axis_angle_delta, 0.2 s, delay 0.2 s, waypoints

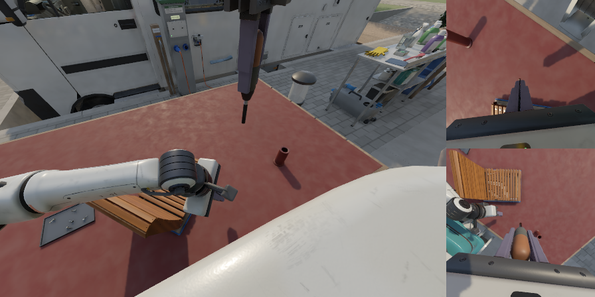R 402 -215 399, 0 -1 -100, 57 -82 0, 33. L 318 -106 80, 6 -33 -94, -75 60 -26, 2. Base. Head -25 50. Camera 140 -33 553, 58 -27 -77, -42 -91 0

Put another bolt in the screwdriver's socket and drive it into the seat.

right position: -1.1 6.0 0.0; rotation: 0.16 -0.65 0.75 0.4; gripper: 0.0
left position: 0.5 -3.6 7.0; rotation: -0.83 0.26 0.49 30.5; gripper: 0.0
base: 0.0 0.0 0.0
